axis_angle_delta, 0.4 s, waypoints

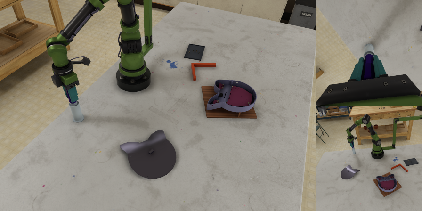R -82 -328 130, 1 0 -100, 94 -33 1, 28. Camera 542 -841 811, -31 64 -70, 90 44 1

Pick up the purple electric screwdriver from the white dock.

position: 0.0 0.0 1.4; rotation: 0.34 0.94 -0.01 0.3; gripper: 0.0
